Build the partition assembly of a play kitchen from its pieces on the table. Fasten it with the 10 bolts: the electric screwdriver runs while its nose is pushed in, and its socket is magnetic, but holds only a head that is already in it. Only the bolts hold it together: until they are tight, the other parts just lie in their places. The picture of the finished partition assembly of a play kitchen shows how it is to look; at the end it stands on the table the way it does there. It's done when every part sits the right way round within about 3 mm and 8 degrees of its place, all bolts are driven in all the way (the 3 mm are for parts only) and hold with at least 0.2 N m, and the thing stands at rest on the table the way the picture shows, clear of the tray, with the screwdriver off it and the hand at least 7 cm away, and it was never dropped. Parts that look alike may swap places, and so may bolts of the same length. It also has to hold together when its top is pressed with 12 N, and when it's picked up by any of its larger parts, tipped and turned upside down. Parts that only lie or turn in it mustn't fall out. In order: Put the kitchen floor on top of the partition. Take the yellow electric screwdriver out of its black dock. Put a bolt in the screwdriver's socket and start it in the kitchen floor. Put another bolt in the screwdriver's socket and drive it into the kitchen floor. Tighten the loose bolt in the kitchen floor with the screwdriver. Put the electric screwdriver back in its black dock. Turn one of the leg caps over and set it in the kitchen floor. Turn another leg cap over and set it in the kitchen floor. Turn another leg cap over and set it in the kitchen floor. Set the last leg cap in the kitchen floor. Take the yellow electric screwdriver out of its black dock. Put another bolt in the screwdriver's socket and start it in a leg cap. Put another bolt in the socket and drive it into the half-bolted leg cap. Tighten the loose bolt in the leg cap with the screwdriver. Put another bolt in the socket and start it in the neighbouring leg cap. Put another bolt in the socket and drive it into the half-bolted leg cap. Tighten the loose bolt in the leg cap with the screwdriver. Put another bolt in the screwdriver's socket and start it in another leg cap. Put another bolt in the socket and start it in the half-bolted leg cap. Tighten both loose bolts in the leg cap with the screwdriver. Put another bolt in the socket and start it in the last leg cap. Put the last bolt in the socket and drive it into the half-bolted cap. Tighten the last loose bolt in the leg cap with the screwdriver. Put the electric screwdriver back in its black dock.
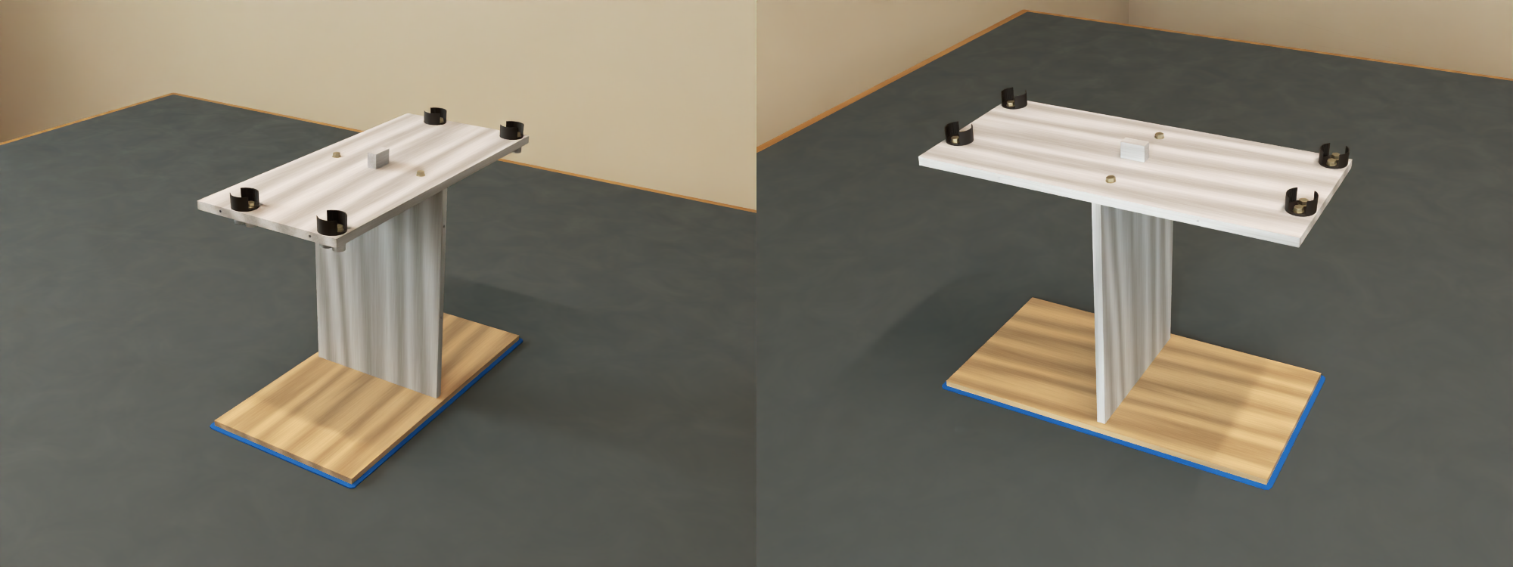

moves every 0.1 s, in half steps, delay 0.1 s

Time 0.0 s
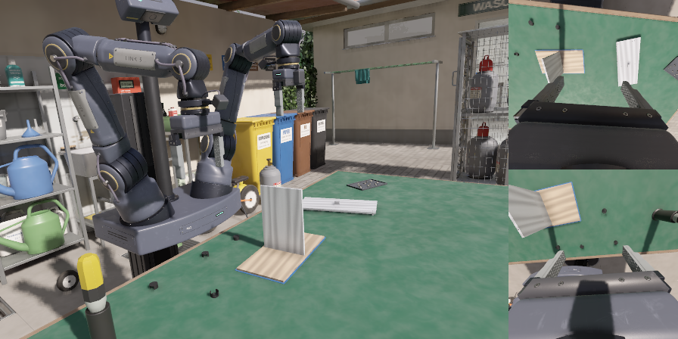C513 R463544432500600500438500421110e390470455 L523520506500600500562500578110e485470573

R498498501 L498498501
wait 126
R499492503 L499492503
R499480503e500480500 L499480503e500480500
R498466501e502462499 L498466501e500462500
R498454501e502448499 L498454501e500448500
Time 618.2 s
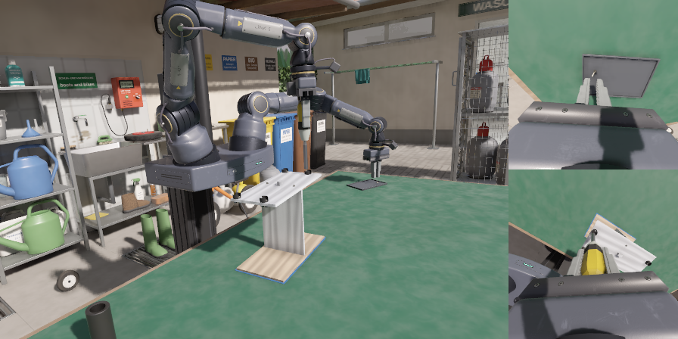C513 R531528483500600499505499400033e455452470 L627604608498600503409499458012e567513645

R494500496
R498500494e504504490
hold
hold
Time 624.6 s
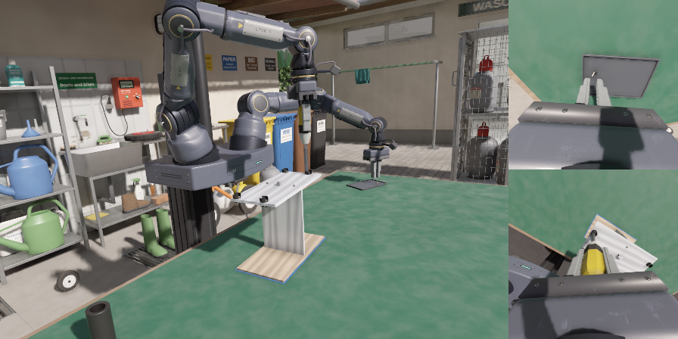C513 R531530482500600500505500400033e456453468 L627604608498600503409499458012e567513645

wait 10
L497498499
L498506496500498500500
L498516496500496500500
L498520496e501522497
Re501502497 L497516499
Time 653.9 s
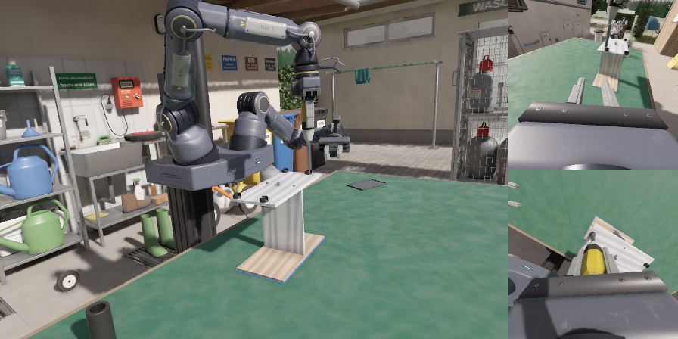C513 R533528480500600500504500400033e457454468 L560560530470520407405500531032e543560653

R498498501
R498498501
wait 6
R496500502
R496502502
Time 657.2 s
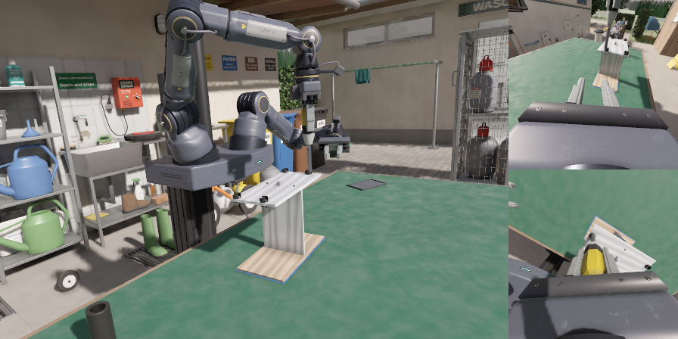C513 R533531481500600500504500400033e458454468 L560560530470520407405500531032e543561653

hold
hold
hold
hold
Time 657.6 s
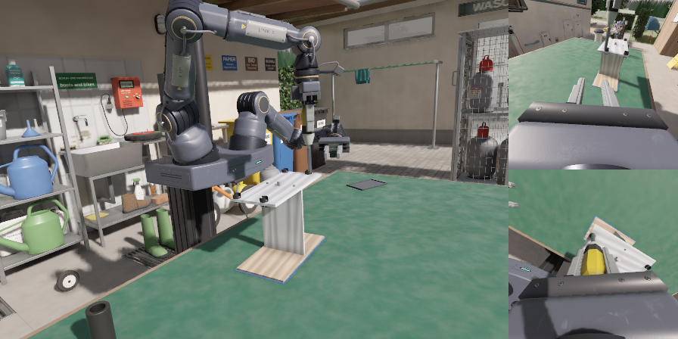C513 R533531481500600500504500400033e458454468 L560560530470520407405500531032e543561653

hold
hold
hold
hold
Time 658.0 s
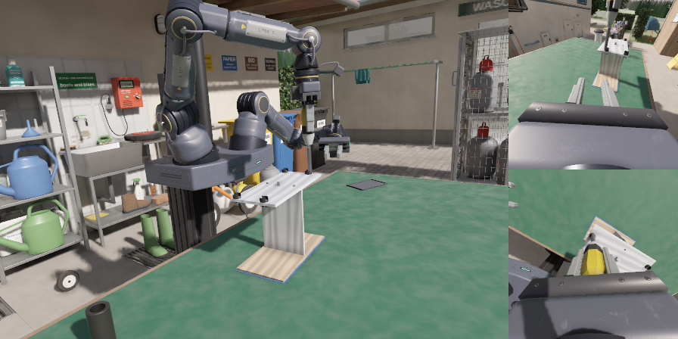C513 R533531481500600500504500400033e458454468 L560560530470520407405500531032e543560653

R497506499
R497508499
R497510499
R497510499
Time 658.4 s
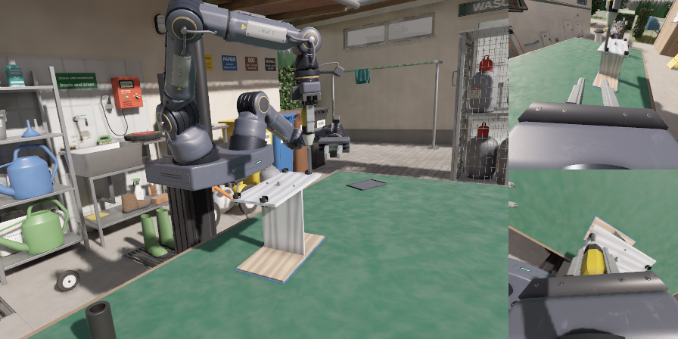C513 R533531481500600500504500400033e458454468 L560560530470520407405500531032e543560653

hold
R497508499
hold
hold
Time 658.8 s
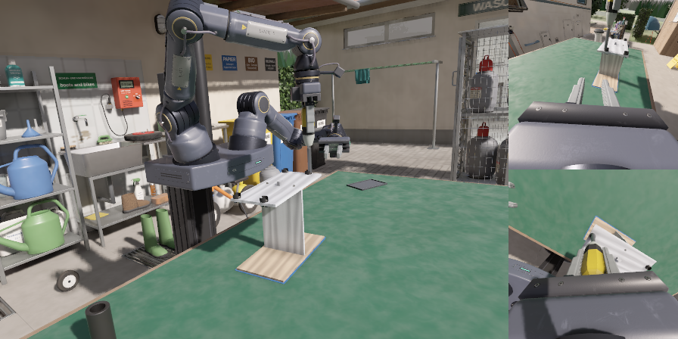C513 R533531481500600500504500400033e458455468 L560560530470520407405500531032e543560653

hold
hold
hold
hold
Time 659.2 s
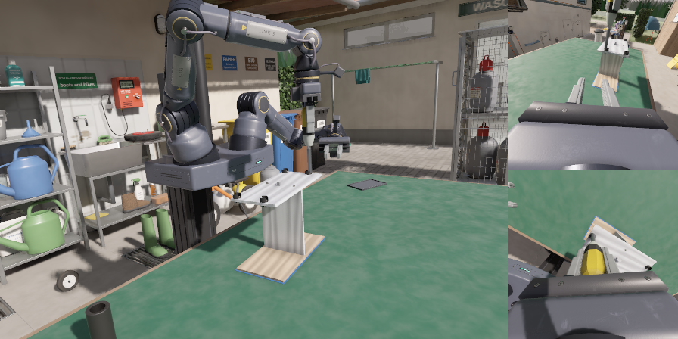C513 R533532481500600500504500400033e458455468 L560560530470520407405500531032e543561653

hold
hold
hold
hold
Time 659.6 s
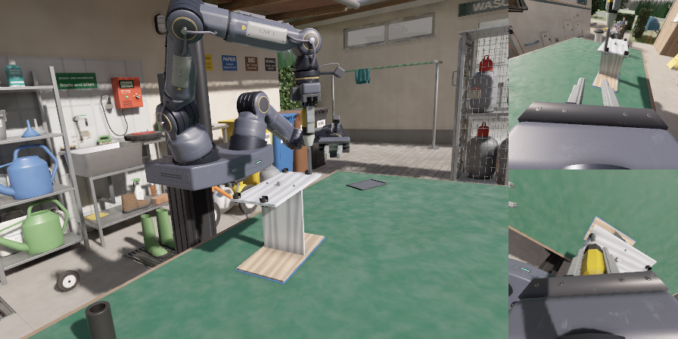C513 R533532481500600500504500400033e458455468 L560560530470520407405500531032e543560653

hold
hold
hold
hold
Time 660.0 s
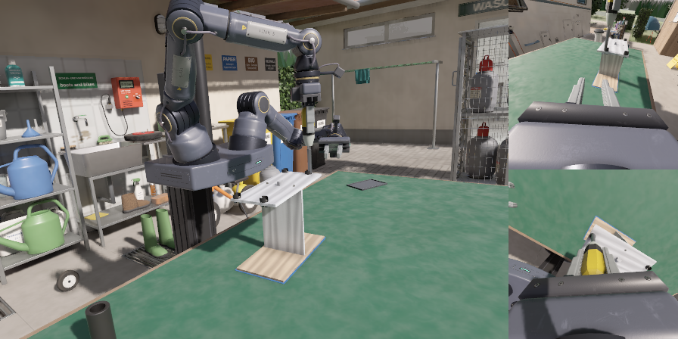C513 R533532481500600500504500400033e458455467 L560560530470520407405500531032e543560653

hold
hold
hold
hold
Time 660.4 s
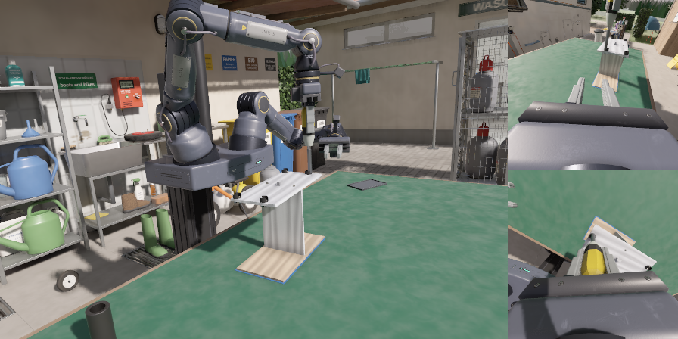C513 R533532481500600500504500400033e458455467 L560560530470520407405500531032e543560653

hold
hold
hold
hold
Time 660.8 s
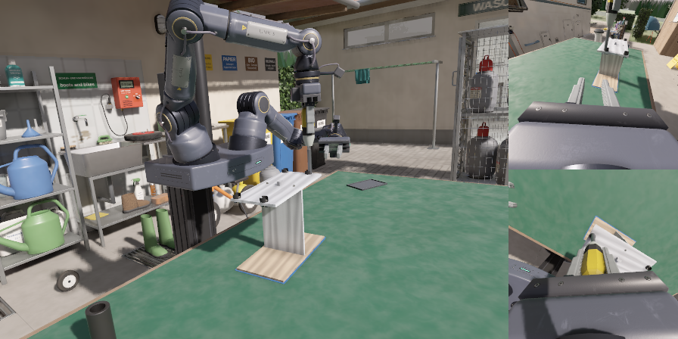C513 R533532481500600500505500400033e458455467 L560560530470520407405500531032e543560653

hold
hold
hold
hold
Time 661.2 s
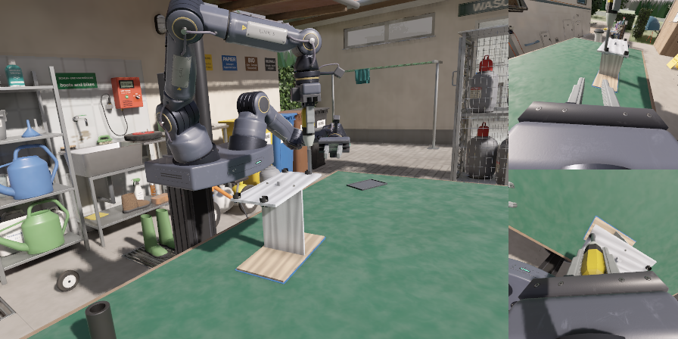C513 R533532480500600500504500400033e458455467 L560560530470520407405500531032e543560653

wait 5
R497500499
R497492499
R496488502
R494486502
R493484503 L496498502
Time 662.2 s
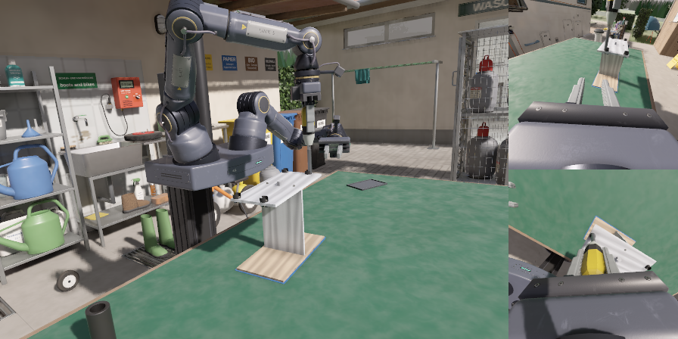C513 R533531480500600500504500400033e457454468 L561560530470520407405500531032e543561653

R491486504
R491494504
R491496506e496502495
R491498506
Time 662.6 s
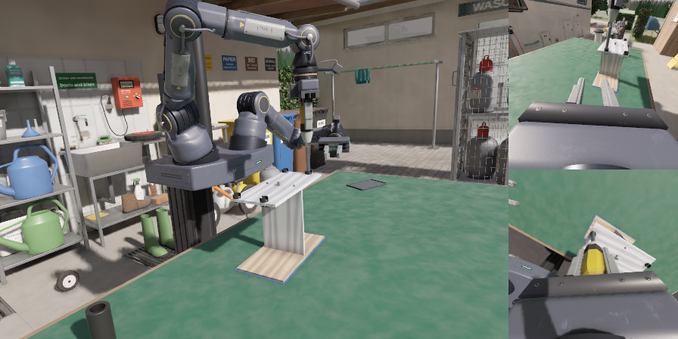C513 R532529481500600500504500400033e456453468 L560560530470520407405500531032e543560653

R493500503
R494500502
R496500502
R497500499500510500500
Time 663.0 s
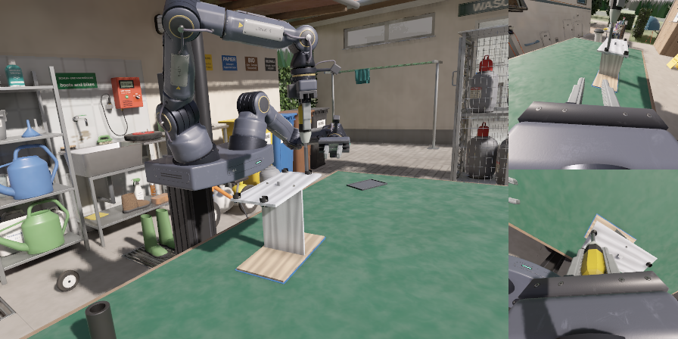C513 R531530482500600500504500400033e456453468 L560560530470520407405500531032e543560653

R497500499500528500500
R497500499500548500500
R498498501500568500500
R497500503500582500500
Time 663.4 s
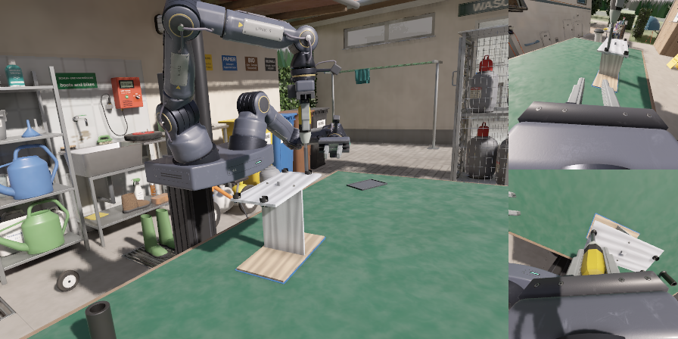C513 R531530482500600500479500402033e456452470 L560560530470520407405500531032e543560653

R494500502500584500500
R494500502499586498500e497490514
R495500498500584500500
R496500495500580500500
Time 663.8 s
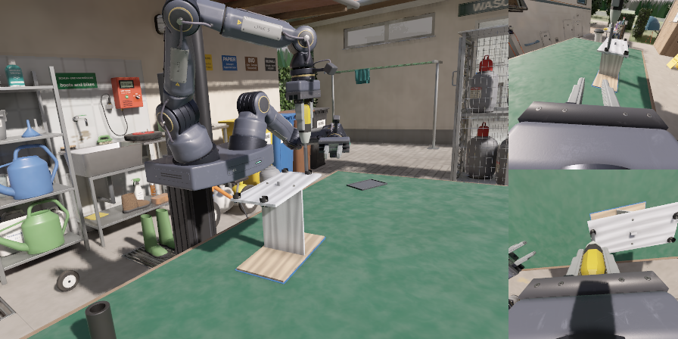C513 R531530482500600500426500433033e456449474 L560560530470520407405500531032e543561653

R498500496500570500500
hold
R500496500498488501500
R498496501500440500500
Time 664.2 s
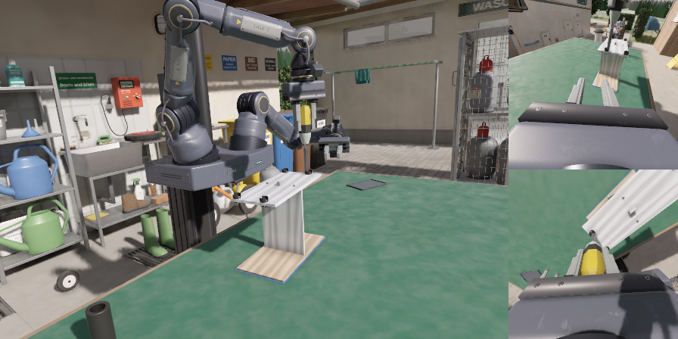C513 R531530482500600500406500465033e456448475 L560560530470520407405500531032e543561653

R498498501500408500500
R496498500499390498500e498518473
R496498500499388498500
R498498501500392500500
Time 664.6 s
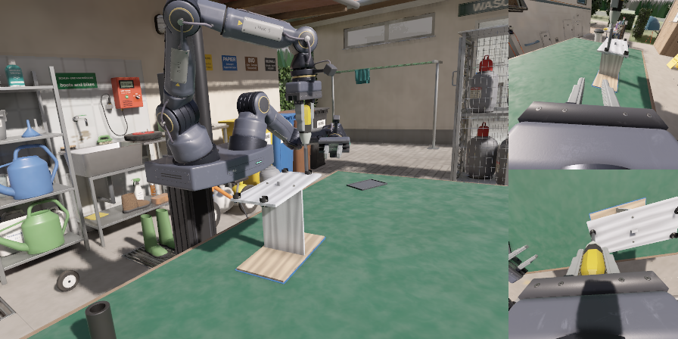C513 R531530482500600500449500414033e455451470 L560560530470520407405500531032e543560653

R498498501498394501500
R498498501500416500500
hold
R498500501500502500500
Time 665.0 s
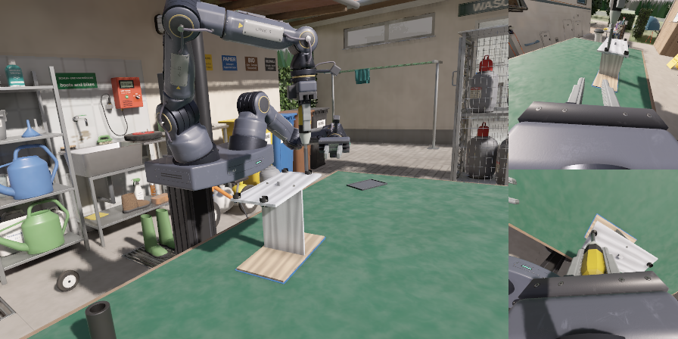C513 R531530482500600501513501401033e456454468 L560560530470520407405500531032e543560653

R498500501500522500500
R498500501500522500500e502502499
R496500502500512500500
hold
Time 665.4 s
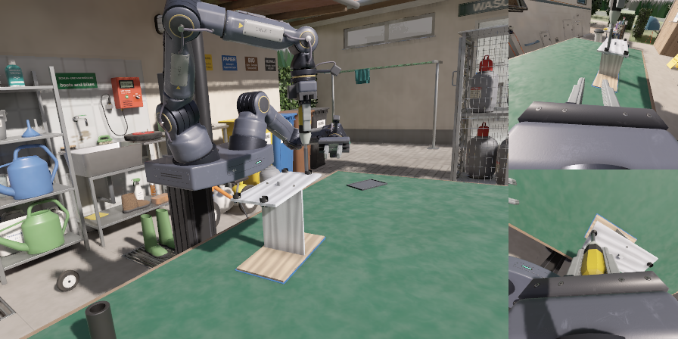C513 R531530482499600500501500400033e456453468 L560560530470520407405500531032e543561653

hold
hold
hold
hold
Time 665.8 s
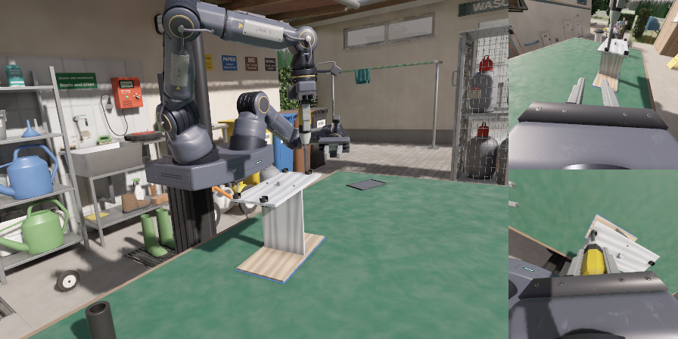C513 R531530482500600500500500400033e456453468 L560560530470520407405500531032e543561653

hold
hold
R497502499
R497508499
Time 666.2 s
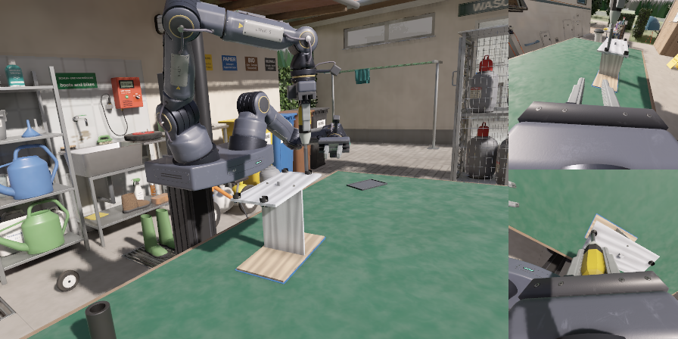C513 R531530482500600500500500400033e456453468 L560560530470520407405500531032e543561653

R497514499
R496514500
hold
hold
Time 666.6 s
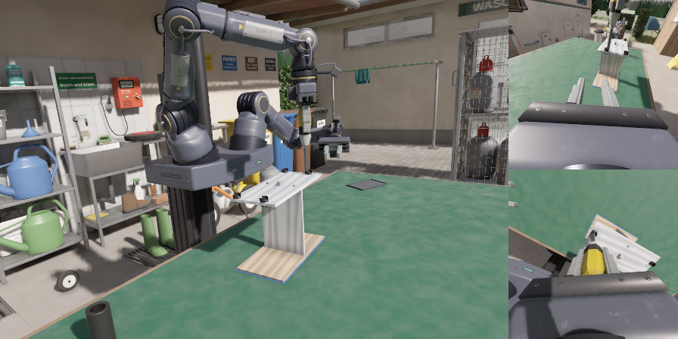C513 R531531482500600500501500400033e456454468 L560560530470520407405500531032e543561653

R497510499
hold
hold
hold
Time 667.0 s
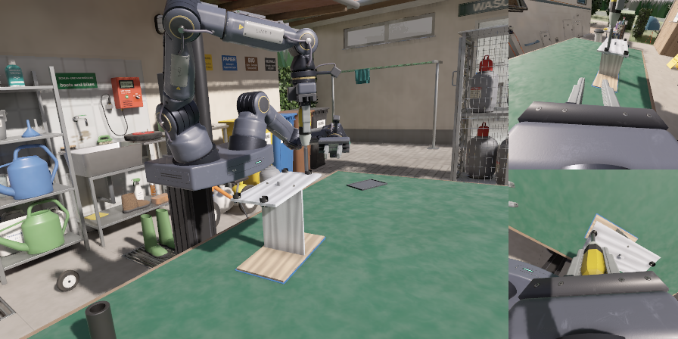C513 R531531482500600500501500400033e456454468 L560560530470520407405500531032e543561653

hold
hold
hold
hold
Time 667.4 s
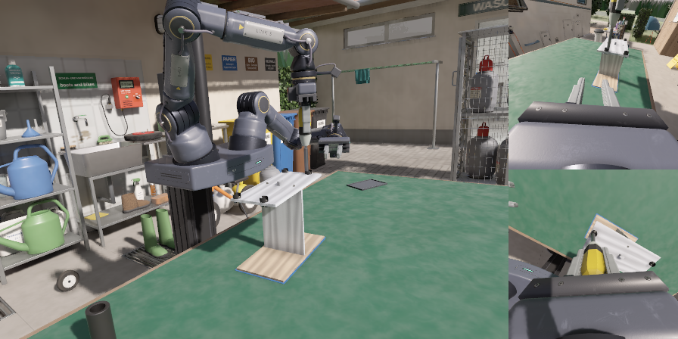C513 R531531482500600500501500400033e456454468 L560560530470520407405500531032e543561653

hold
hold
hold
hold
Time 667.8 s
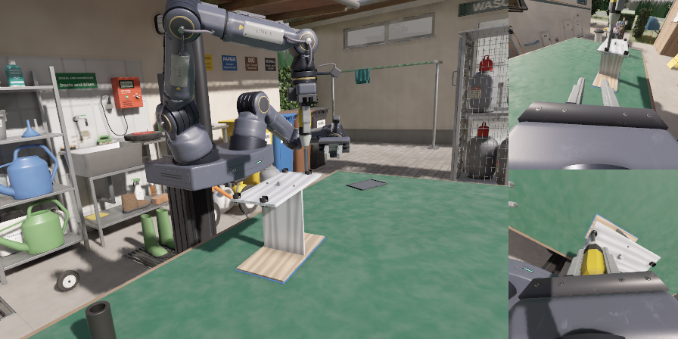C513 R531532482500600500501500400033e456454468 L560560530470520407405500531032e543561653

hold
hold
hold
hold
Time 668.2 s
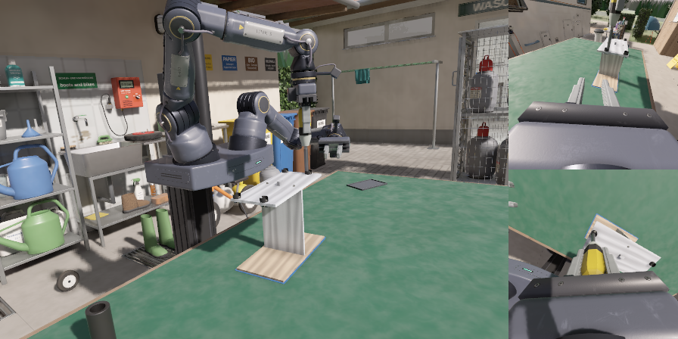C513 R531532482500600500501500400033e456454468 L560560530470520407405500531032e543561653

hold
hold
hold
hold
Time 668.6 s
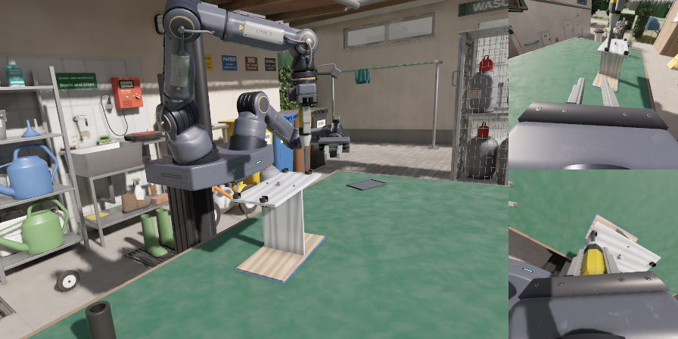C513 R531532482500600500501500400033e456454468 L560560530470520407405500531032e543561653

hold
hold
hold
hold
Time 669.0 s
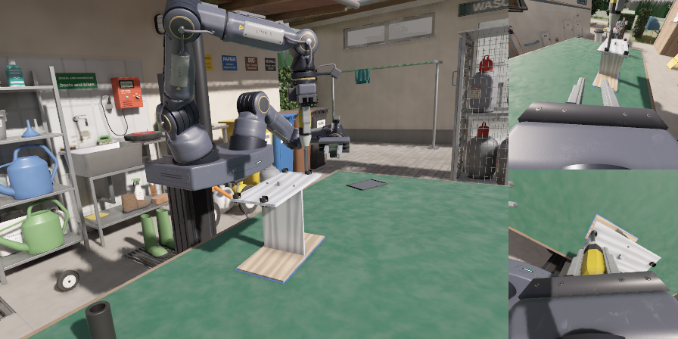C513 R531532482500600500501500400033e456454468 L560560530470520407405500531032e543561653

hold
hold
hold
hold
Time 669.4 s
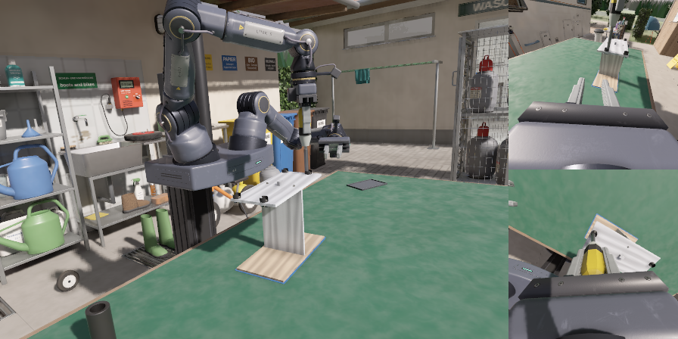C513 R531532482500600500501500400033e456454468 L560560530470520407405500531032e543561653

hold
hold
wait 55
R496498502
R498486501
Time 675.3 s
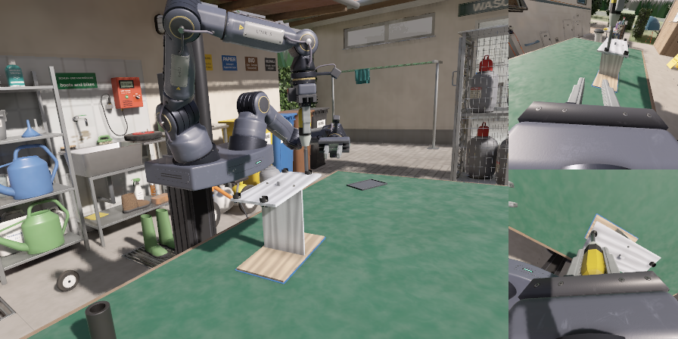C513 R531532482500600500501500400033e456454468 L560560530470520407405500531032e543561653

R495470498
R488450492
R473442476499502498500
R452452457499504498500
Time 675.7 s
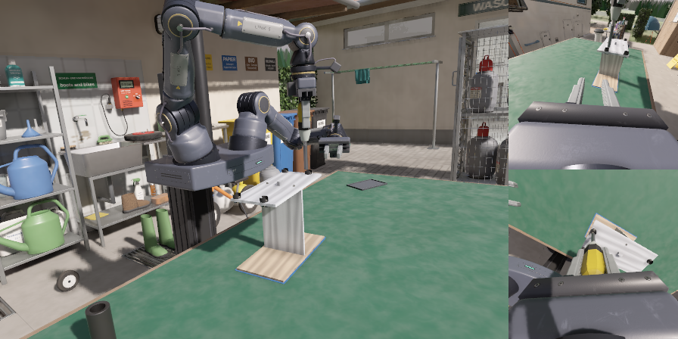C513 R530525481500600501501501400033e452451469 L560560530470520407405500531032e543560653

R436466438500506500500
R426478429500508500500
R422488424500510500500e431488506
R420494420500512500500
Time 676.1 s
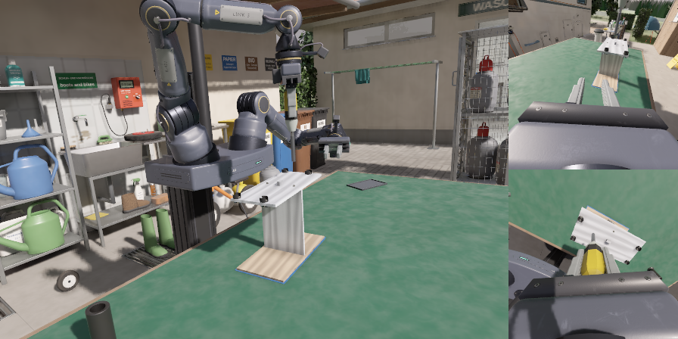C513 R517519468500600500495500400033e437447471 L560560530470520407405500531032e543561653

R419498418501512502500
R422500419498512501500
R422502419498512501500
R424506425500512500500
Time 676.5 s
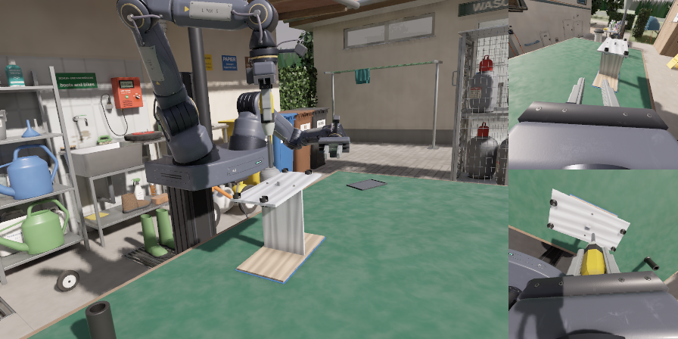C513 R500519450500600500487501401033e426444475 L560560530470520407405500531032e543561653

R422508424500512500500
R422508424498512501500
R418508421498512501500
R423510423500512500500
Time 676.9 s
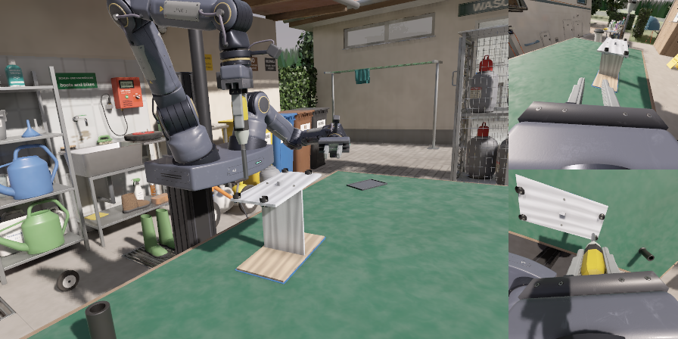C513 R484521434500600500478500402033e421444477 L560560530470520407405500531032e543561653

R423512423500512500500e482514483
R421516422498512501500
R419518423498510501500
R422520424500510500500
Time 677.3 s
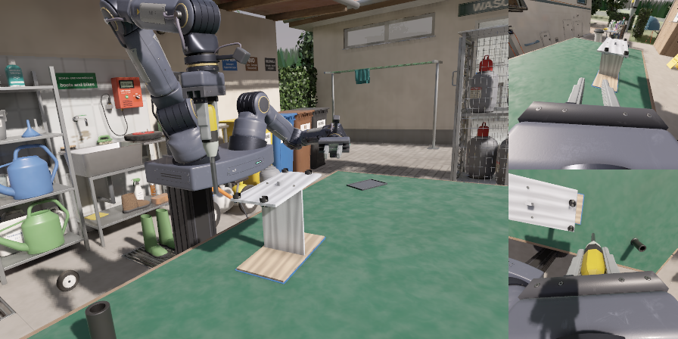C513 R468525417500600500470500405033e417447474 L560560530470520407405500531032e543561653

R422522424500512500500
R421522422500514500500
R423520423498512501500
R425522427498512501500
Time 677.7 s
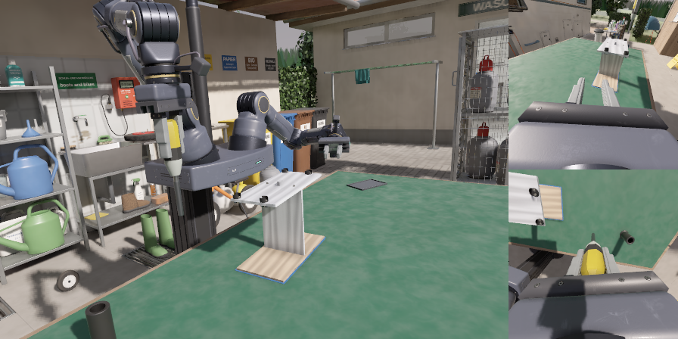C513 R452530400501600501462501408033e415453466 L560560530470520407405500531032e543561653

R425528427498512501500e486550456
R428534430500512500500
R426540431500510500500
R428546430498508501500
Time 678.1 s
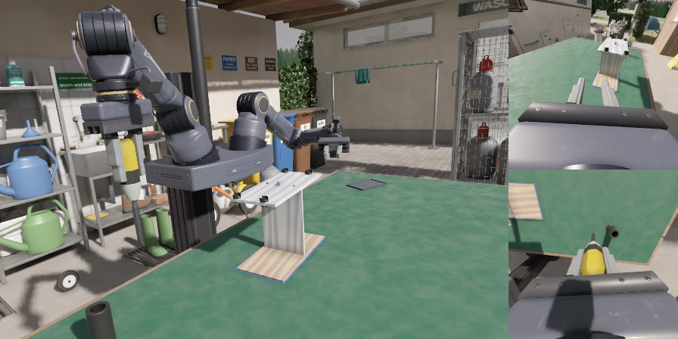C513 R436537385500600501454501411033e413465457 L560560530470520407405500531032e543561653

R436550438498506501500
R453554454498504501500
R472552473
R487540490498502501500
